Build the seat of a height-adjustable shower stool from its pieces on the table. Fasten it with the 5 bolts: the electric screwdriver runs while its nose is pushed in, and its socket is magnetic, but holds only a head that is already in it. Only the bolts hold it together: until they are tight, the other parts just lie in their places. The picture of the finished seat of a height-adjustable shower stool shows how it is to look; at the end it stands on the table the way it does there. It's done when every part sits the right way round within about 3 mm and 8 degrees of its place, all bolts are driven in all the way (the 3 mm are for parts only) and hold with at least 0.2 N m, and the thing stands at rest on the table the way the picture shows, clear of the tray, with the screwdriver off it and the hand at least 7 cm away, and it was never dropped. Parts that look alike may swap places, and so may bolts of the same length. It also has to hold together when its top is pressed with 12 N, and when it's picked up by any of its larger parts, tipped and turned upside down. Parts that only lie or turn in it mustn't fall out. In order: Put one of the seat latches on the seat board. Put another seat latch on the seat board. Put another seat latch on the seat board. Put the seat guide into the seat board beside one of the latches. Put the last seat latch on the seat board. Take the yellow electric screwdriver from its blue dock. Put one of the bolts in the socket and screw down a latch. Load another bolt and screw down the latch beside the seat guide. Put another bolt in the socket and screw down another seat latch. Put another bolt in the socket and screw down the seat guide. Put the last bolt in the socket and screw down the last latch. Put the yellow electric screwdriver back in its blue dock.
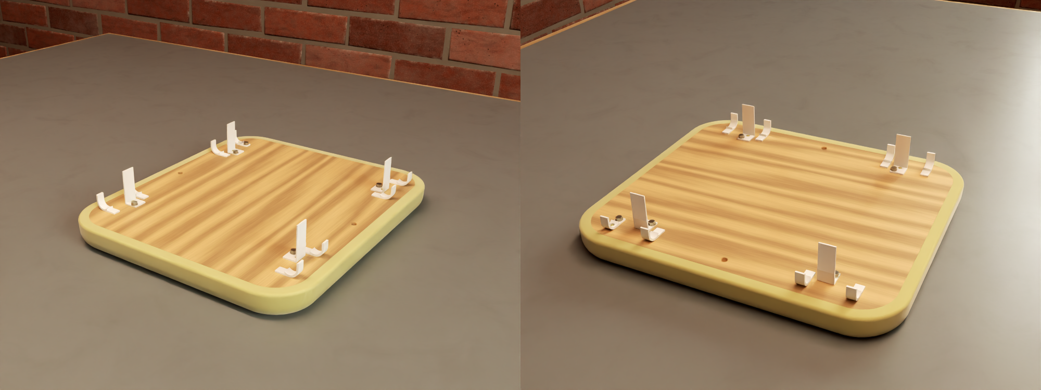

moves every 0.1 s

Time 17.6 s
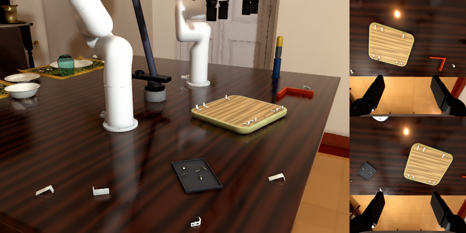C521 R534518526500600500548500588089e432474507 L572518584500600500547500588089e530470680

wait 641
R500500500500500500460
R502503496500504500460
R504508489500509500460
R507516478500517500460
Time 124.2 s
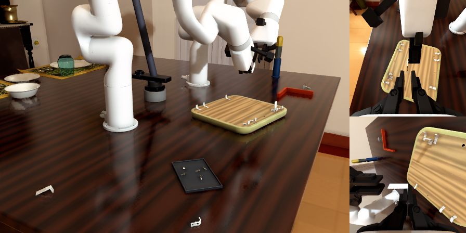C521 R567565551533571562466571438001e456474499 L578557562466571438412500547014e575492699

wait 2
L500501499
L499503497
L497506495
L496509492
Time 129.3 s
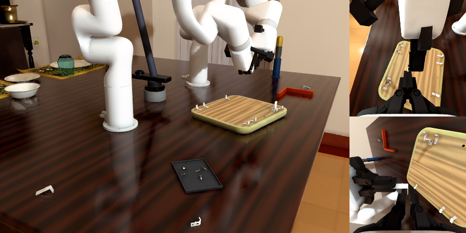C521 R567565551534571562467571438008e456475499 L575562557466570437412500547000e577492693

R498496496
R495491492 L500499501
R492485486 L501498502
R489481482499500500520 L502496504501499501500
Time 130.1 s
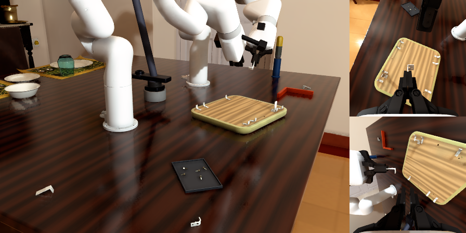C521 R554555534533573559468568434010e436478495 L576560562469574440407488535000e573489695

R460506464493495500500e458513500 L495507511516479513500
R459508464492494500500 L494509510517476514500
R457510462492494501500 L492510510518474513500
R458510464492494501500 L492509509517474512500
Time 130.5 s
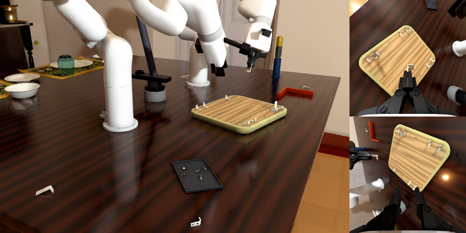C521 R537558519529579553474560425028e418483497 L573564566473581449406466495000e562480692

R459510463492494501500e467515514 L493508509517473511500
R458510463492494501500 L493509510517472511500
R459510462492494501500 L492509509516472510500
R460510461492494501500 L493509510515471509500
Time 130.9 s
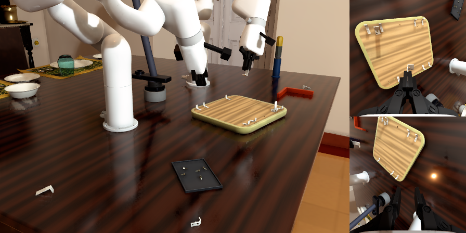C521 R520562503526585546480551416028e404490504 L570567570478588459424458450000e550474686

R461510460492494502500e483510516 L493509510514471508500
R461509458492494502500 L493509510514470508500
R462509456492494502500 L493509510514469507500
R463509457492494501500 L493509510514469506500
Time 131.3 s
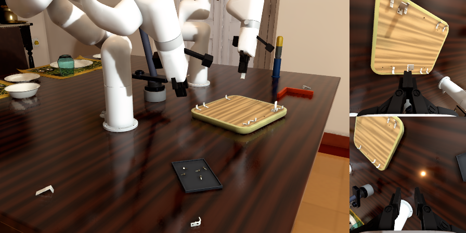C521 R504566485521590538487541410028e398494511 L567571574484594469459465416000e542472683

R462510459493494502500e494504510 L493509510513470505500
R460510462493494502500 L493508509513469503500
R458509466493494502500 L493508509512469502500
R454509467493494502500 L492509509511468502500
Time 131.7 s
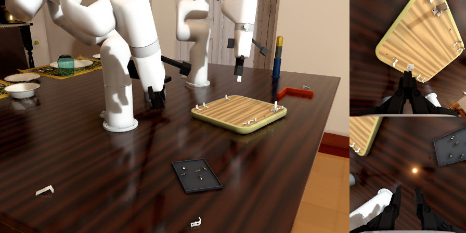C521 R487570470517594531494532405028e395496517 L563575578491598481503481402000e537471680

R452509469493493502500e491509517 L493509510511467501500e495499495
R452509470493493502500 L493509510510468500500
R454509469493494502500 L493508509509468499500
R456509468493494503500e496505509 L493510509509470499500
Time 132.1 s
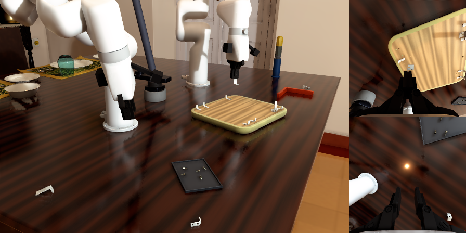C521 R467574457513597523503523403028e392499523 L560578582497600492548494413000e535470677

R455510466493494503500 L493512507508472498500
R456510465493493503500 L495516506506478498500
R457510464493493503500 L497520504503487499500
R458509464493493503500e497504496 L499520502501494500500
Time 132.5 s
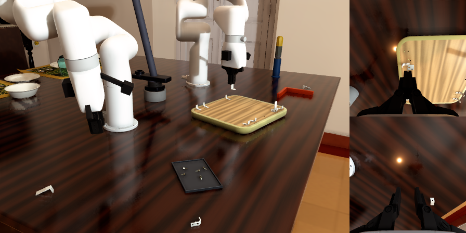C521 R449578442507599514511513402028e391500524 L558586584500600499570499428000e534470672

R459510463493494503500 L499516501
R460510463493494503500 L500510500500499500500
R460510463493493503500
R462511466493494503500e495508490
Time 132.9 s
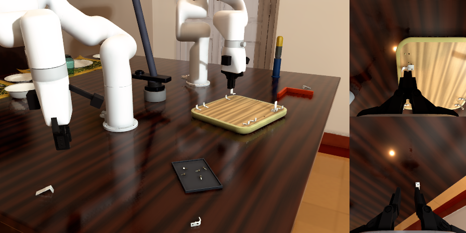C521 R432582427503600506520505402028e389502521 L558589584500600499571500429000e534470668

R465515469494495503500
R473520476495496502500 L500500500
R483525484497497502500
R492526492498498501500
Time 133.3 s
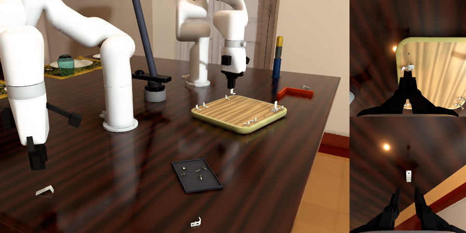C521 R422590418500600501525501403028e387506516 L558589584500600499571500429000e534470668

R499520497
R501513500
hold
hold
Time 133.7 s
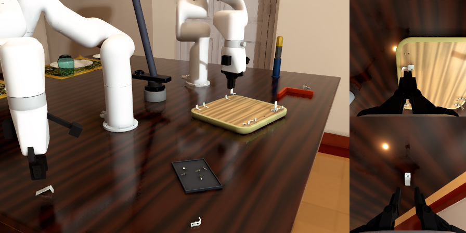C521 R422595418500600500526500403028e387508515 L558589584500600499571500429000e534470668

hold
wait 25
L500502500
L500505500
L499509501
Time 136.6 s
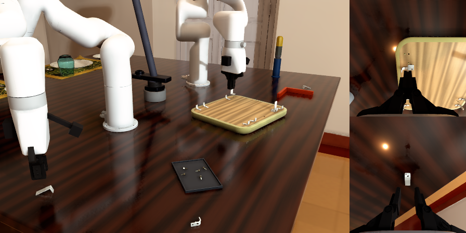C521 R422595418500600500526500403028e387508515 L558590584500600499571500429000e534470667

L499510500
L499509500
L500506500
L500503500
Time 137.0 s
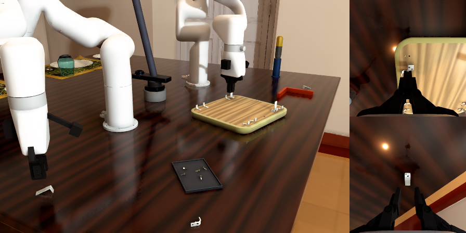C521 R422595418500600500526500403028e387508515 L558594584500600499571500429000e533470664

hold
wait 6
L500501500
L500502500
hold
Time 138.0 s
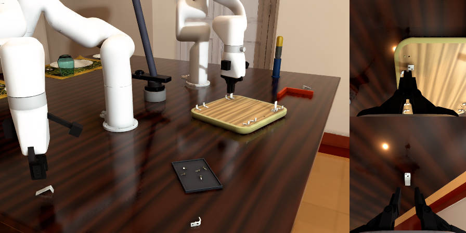C521 R422595418500600500526500403028e387508515 L558595584500600499571499429000e533470664

L500502500
L500502501
L500503501
L500502500
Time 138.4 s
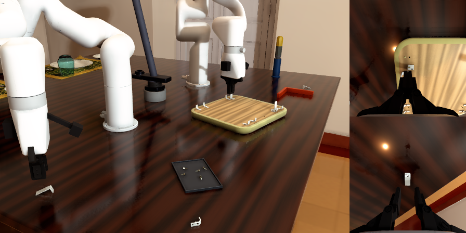C521 R422595418500600500526500403028e387508515 L558595584500600499571499429000e533470663

L500503500
L500500500
hold
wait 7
L500500500500500500514
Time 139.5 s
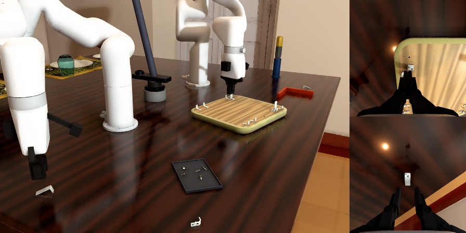C521 R422595418500600500526500403028e387508515 L558595584500600499571500429000e533470663

hold
hold
hold
L500500500500500500491
